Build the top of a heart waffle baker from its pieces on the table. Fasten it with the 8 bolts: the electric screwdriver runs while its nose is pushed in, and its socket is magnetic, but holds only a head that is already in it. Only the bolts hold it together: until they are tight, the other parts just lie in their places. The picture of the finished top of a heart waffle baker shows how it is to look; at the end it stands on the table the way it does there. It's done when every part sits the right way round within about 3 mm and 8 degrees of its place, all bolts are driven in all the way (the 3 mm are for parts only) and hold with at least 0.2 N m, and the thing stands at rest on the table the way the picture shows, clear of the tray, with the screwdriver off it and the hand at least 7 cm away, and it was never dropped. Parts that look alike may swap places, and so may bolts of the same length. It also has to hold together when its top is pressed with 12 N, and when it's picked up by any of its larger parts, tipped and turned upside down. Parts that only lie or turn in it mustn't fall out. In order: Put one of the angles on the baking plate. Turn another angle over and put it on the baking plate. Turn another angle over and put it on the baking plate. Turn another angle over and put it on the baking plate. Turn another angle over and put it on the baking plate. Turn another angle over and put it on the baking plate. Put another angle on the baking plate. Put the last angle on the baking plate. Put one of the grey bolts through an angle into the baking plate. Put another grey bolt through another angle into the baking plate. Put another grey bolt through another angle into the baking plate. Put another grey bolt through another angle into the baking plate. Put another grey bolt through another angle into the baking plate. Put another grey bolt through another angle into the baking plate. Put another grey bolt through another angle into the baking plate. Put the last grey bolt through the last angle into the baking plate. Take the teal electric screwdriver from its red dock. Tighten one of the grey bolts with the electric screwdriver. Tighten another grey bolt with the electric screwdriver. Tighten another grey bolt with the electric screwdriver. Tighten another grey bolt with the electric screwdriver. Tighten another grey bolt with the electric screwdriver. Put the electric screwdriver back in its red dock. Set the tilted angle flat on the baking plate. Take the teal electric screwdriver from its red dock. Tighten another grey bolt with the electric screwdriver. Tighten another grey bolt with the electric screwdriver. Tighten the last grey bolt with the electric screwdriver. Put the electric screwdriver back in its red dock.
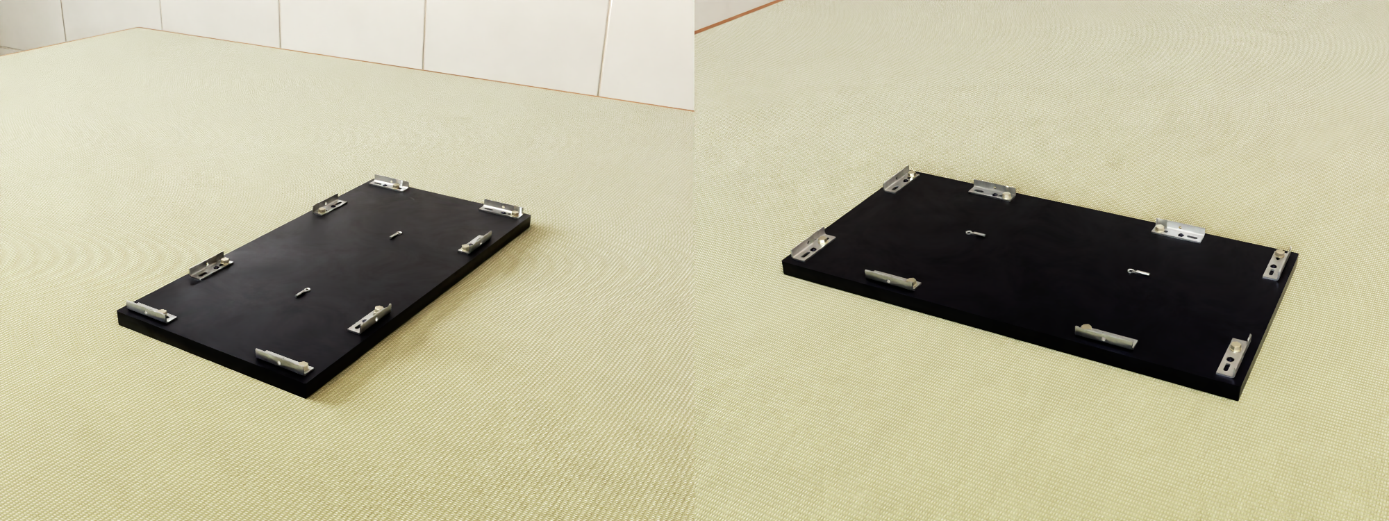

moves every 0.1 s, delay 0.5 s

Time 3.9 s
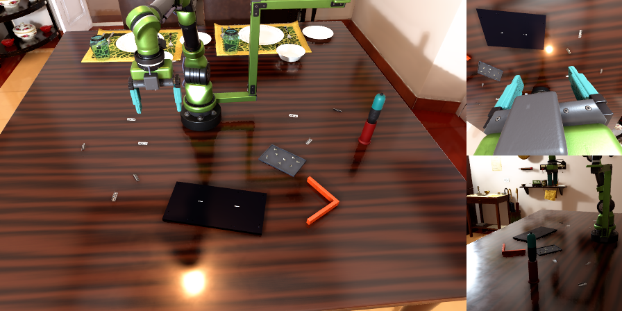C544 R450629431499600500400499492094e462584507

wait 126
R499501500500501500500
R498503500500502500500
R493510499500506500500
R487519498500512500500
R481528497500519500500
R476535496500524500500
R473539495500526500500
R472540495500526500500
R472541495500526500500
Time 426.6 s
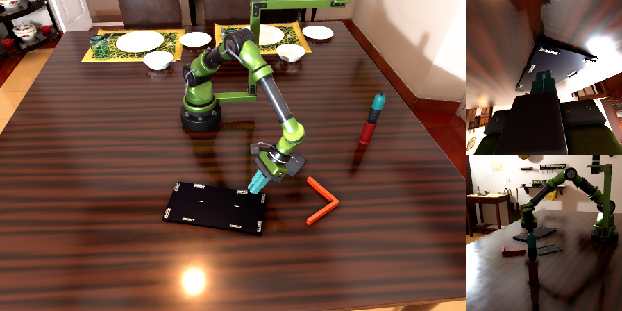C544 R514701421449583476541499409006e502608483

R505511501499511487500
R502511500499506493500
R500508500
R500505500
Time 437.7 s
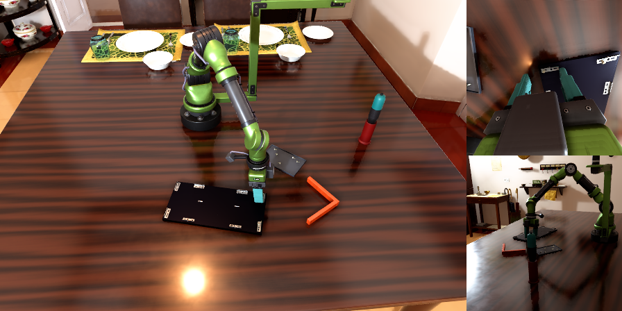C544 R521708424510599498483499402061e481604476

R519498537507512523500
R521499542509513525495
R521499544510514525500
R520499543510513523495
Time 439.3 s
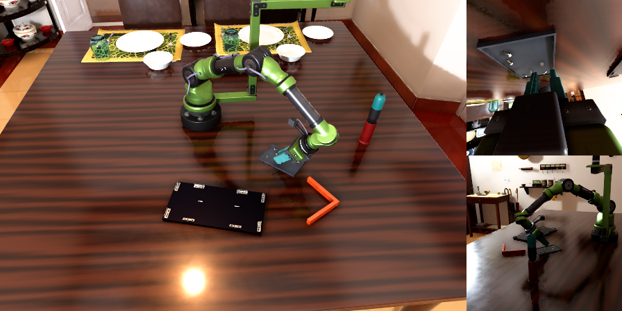C544 R539705462446576535444499417025e517623484

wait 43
R500500500500500500495
R500501500500499500500
R500503500500498500500
R500504500
R500504500500499500500
R501504500500499500495
R501504501
R500503500
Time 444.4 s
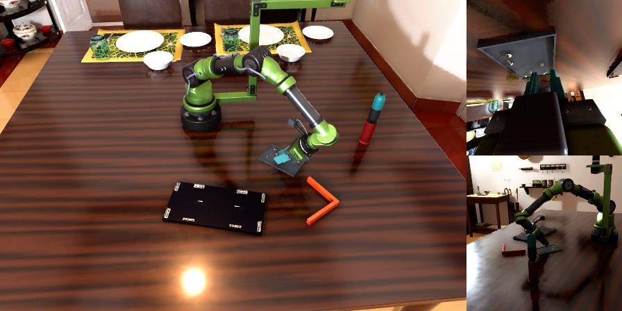C544 R539706462446577535445499417025e517623484

R500502500
R500503500
R500503500
R500503500500500500503
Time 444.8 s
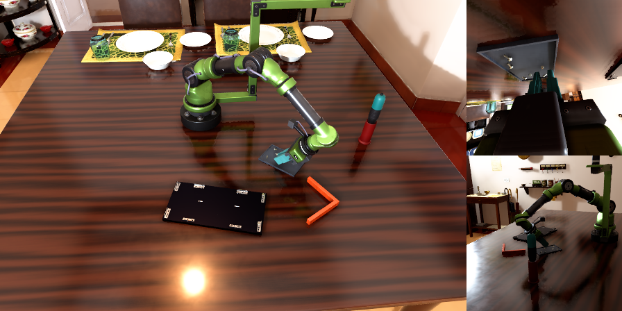C544 R539707462445576534447499415015e518624484

R500503500
R500502500
R500502500500500500497
R500503500
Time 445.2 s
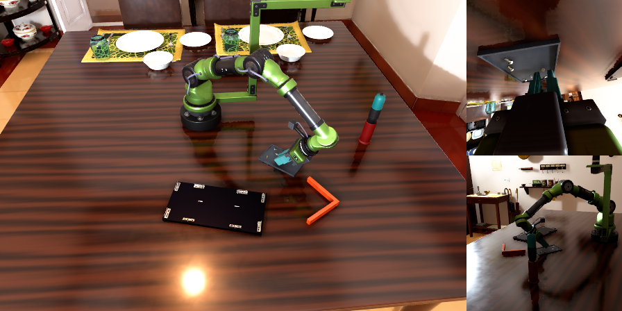C544 R539709462445577534447499415015e518625483

R500503500
R500504500
hold
R499503499
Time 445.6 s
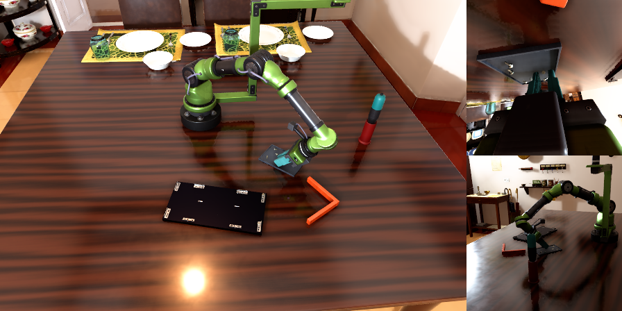C544 R539710462445576534447499415018e518625483

hold
R499502499
hold
hold
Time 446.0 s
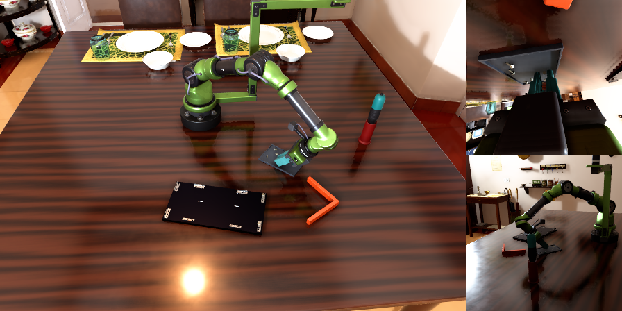C544 R540710462445576534447500415013e519626483

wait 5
R498502498
R498501498
hold
R499500499500500500496
R499500499
hold
R500500500499500500497
R500501500
hold
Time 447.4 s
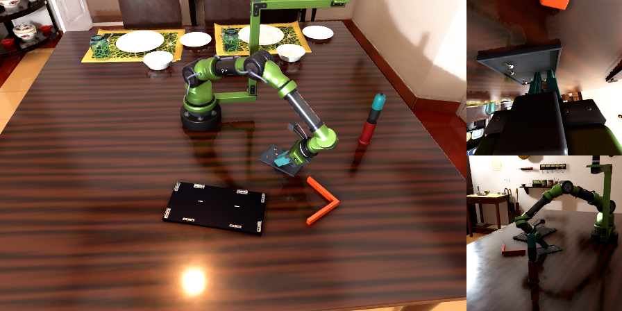C544 R540710462445576534447500415013e518625483

hold
hold
hold
hold
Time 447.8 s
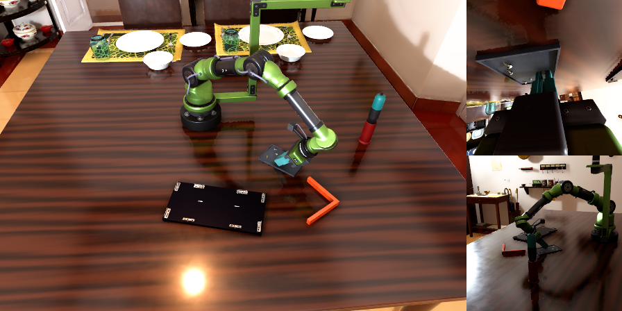C544 R539710462445577534447500415007e518625483

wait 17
R500499500
R500496500
R499489498500498500500
R496482495500496500500
R491480488500489500500
R484484478500480500500
R478491469500472500500
R475497463500467501500
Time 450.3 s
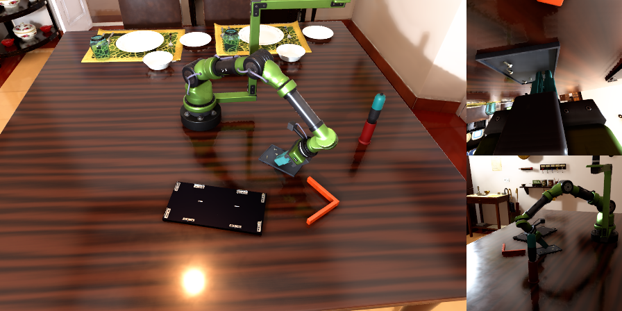C544 R539709462445577534447499415006e518625483

R474499460500464501500
R475500459500463500500
R476500458500463500500
R477501457500463500500
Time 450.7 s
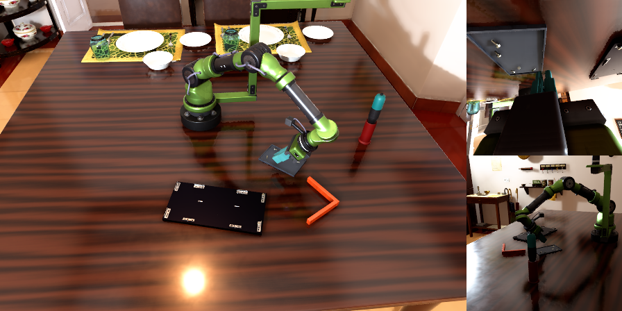C544 R535702456440577523463499407006e516620485

R479502459500465500500
R480503463500467500500
R484507471499474500500
R490513481499483499500
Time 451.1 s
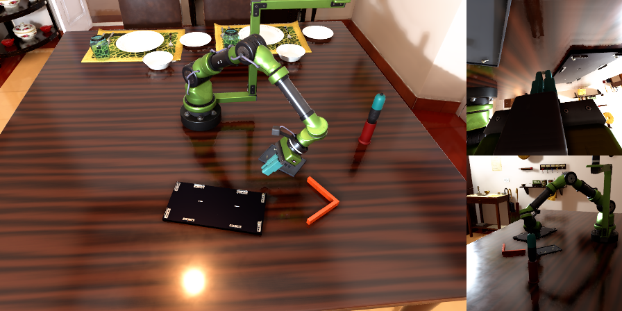C544 R524701438436576490516500401006e511613486

R495513490500491499500
R498509497500496500500
R499505500
hold
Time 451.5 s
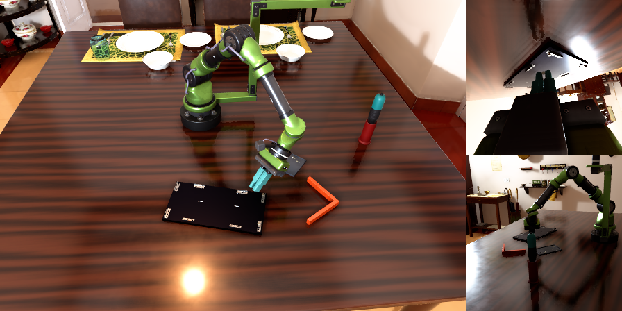C544 R515701422448576462560500420006e502606486

hold
hold
hold
hold
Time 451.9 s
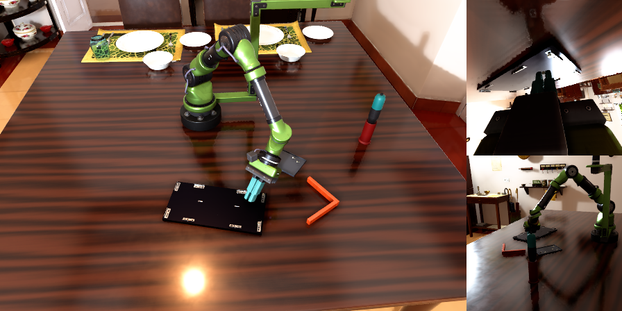C544 R511706415459577451577500436006e500606484

R500501500
R500502500
R501502500
R501502500
R500503500
hold
R499503500
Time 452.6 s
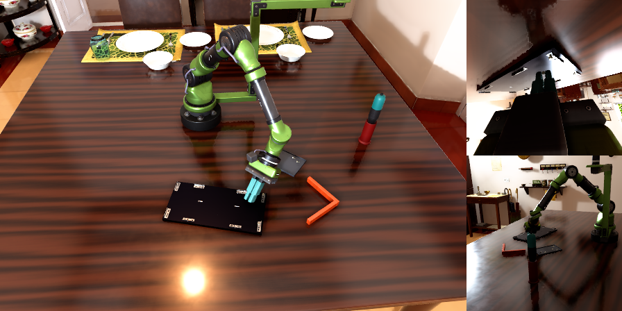C544 R511707415459576450577500436006e500606484

R499504500
R500500500
hold
hold
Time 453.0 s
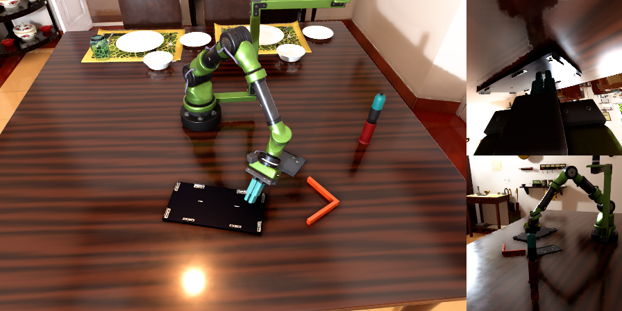C544 R511708415459576450577500436006e501607484

hold
hold
hold
hold
R499500500500500500519
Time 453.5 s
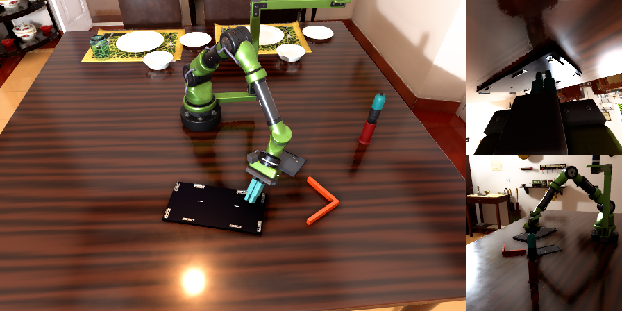C544 R511708415459576450577500436006e501607484

hold
hold
hold
hold
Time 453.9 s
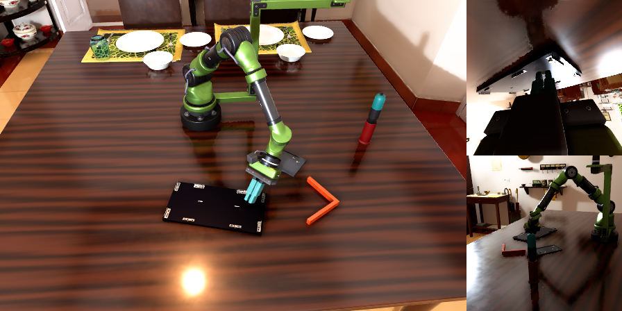C544 R511708415459576450577500436006e501607484

hold
hold
hold
hold
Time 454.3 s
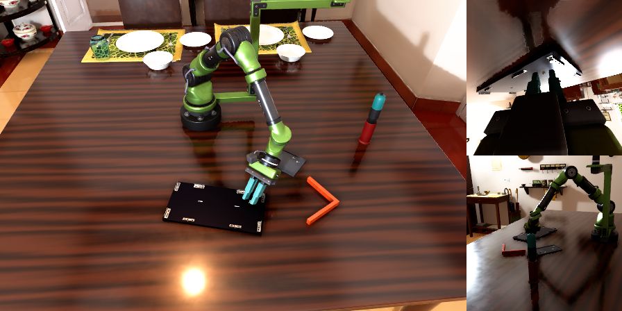C544 R511708415459576450577500436025e501607484

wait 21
R500498500
R500496500
R500492501499500501500
R501489500497500502500
R501489500493499506500
R500492500488497511500
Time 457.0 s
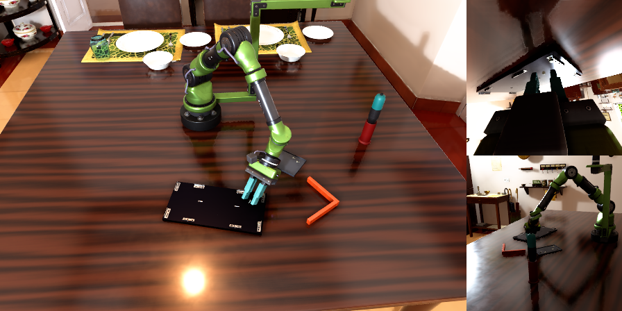C544 R511708415459576450577500436025e501607484

R499495500483496514500
R500495500480496515500
R501496501481496513500
R501498501485497510500
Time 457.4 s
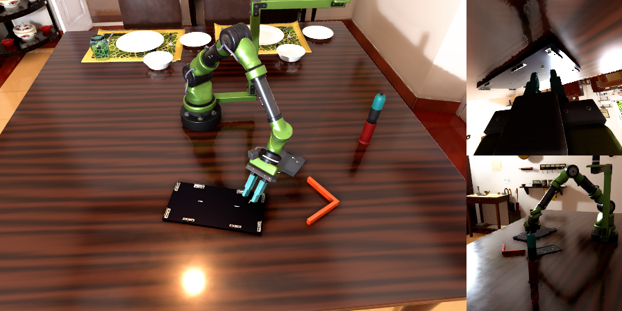C544 R511704415457573447577500436025e501605485

R500500500491499507500
R500503500
R500504500499500501500
hold
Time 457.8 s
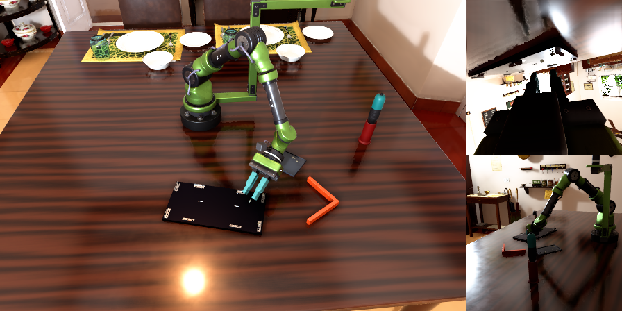C544 R511702415448551431580500440025e512610491

hold
hold
hold
hold
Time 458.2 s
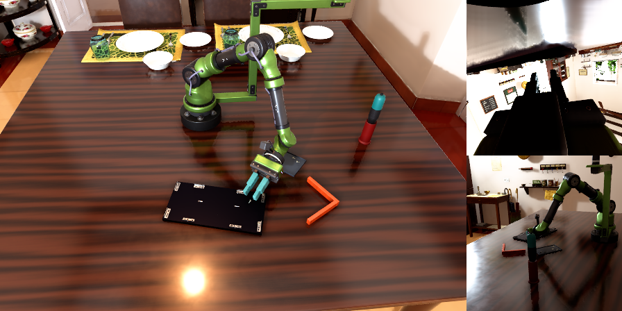C544 R511702416446534423582500442025e519616493

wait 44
R500501500500500500495
R500502500500501500500
R501503500500503500500
R501504500500503500500
R500504500500503500495
R499504500
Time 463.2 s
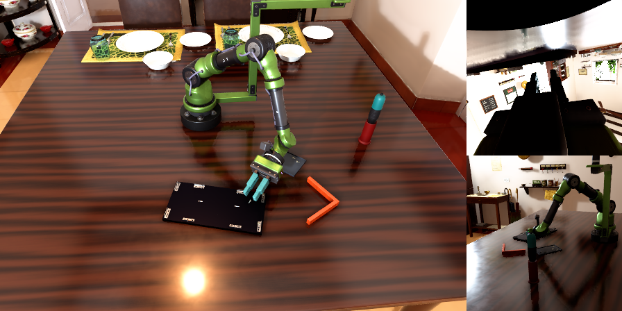C544 R511702416446534423582500442025e520616493

R500504500
R500504500
R500503500
R500503500
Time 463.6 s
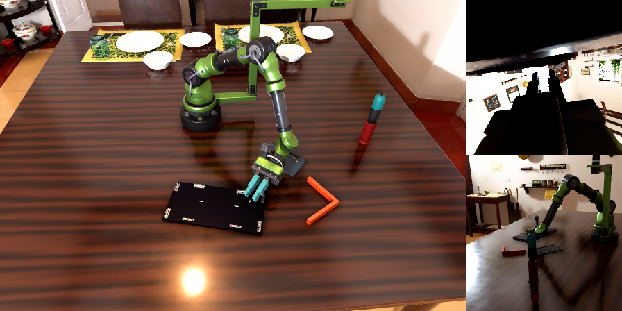C544 R512704416443534425580500440020e521618492

R500503500500500500503
R500503500
R500503500
R500503500
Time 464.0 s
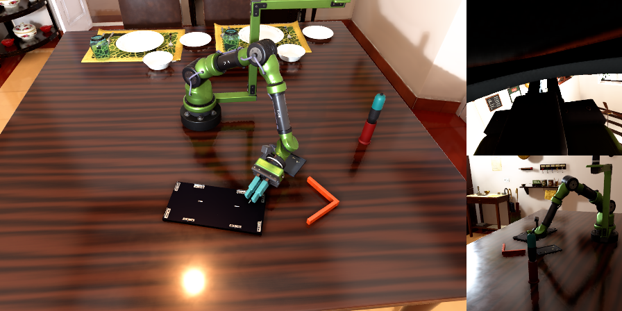C544 R512705416442534426579500439015e521620492

R500504500500500500503
R500505500501500500495
R500504501
hold
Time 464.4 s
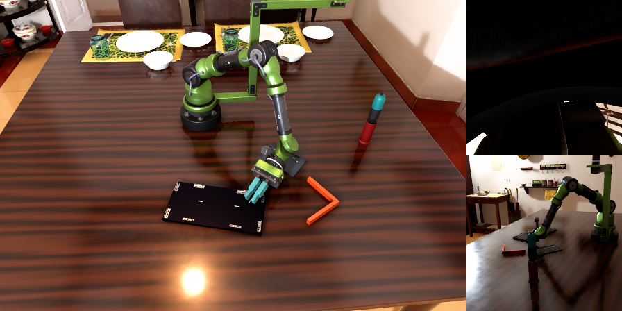C544 R512707416442534426579500438015e522621491

R500504501501500500505
R500503501
hold
R500504501
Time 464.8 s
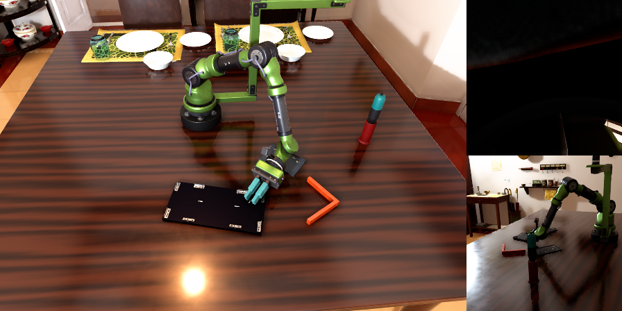C544 R512707415442533426579500438018e522622491

hold
hold
hold
hold
hold
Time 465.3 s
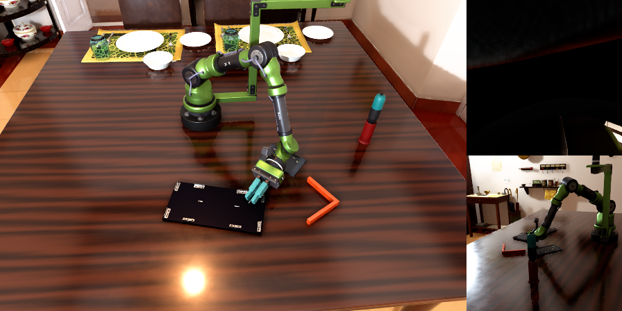C544 R512707415442533426579500438013e522622491

Re510504513
hold
R500503502
hold
R500502502
R500502501501500499496
hold
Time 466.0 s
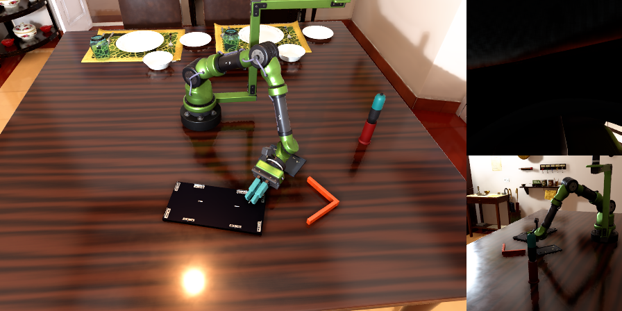C544 R512707415442533426579500438013e524622494

hold
hold
R500502501501499500497
hold
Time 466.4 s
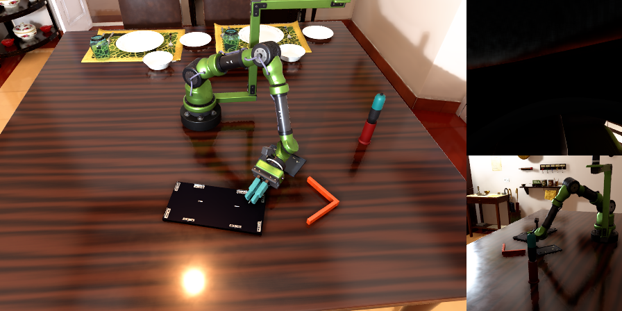C544 R512707416442533426579500438013e525622495

hold
hold
hold
hold
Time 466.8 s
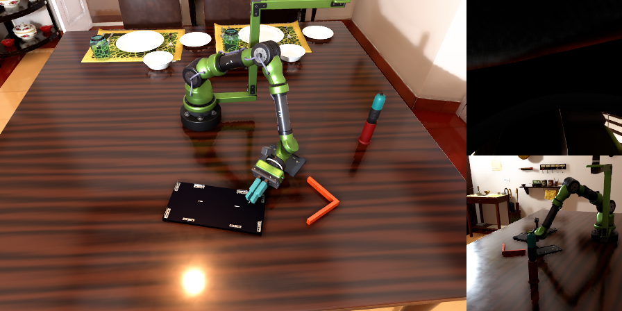C544 R512707415442534426579500438009e525622495

hold
Re504503505
hold
hold
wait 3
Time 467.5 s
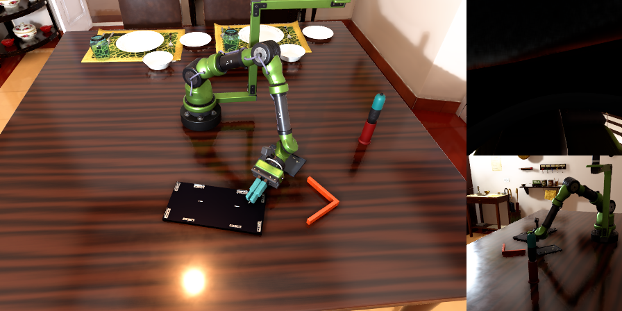C544 R512707415442534426579500439006e525622495

hold
R499501501
R499499501
R499494501e493492496
R499486501502500498500e484482494
R498482500505498496500e475472493
R497485501511495492500
R495492503518492488500
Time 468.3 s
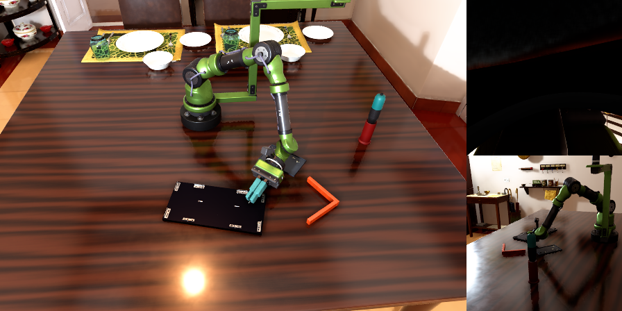C544 R511707416442534426579500439006e526622496

R493499505524490485500
R493504505528489484500
R493506506529488485500
R493505507528488486500
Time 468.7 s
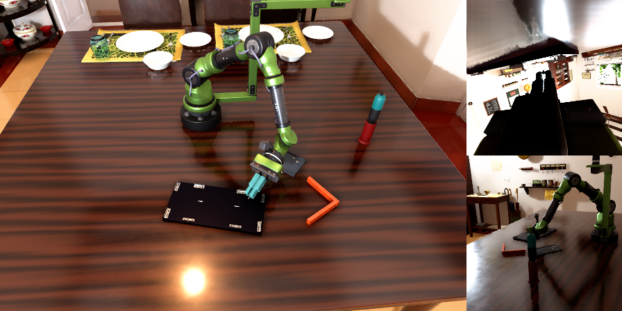C544 R511701416446541427581500441006e519615494

R494504507527489488500
R494503507527490490500
R493503507527489491500
R492502508528489491500
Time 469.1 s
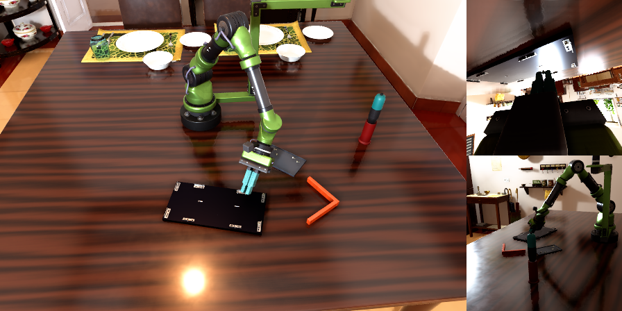C544 R508701418470576443589501454006e499599492

R494505508524491493500
R496510506517493496500
R498511503510496498500
R499509501
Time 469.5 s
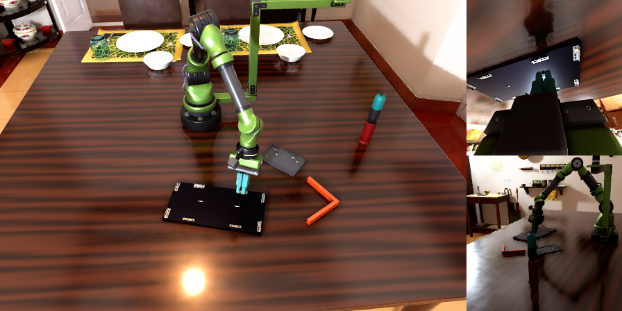C544 R505703421491597476595501470006e478596485

R499506500
hold
hold
hold
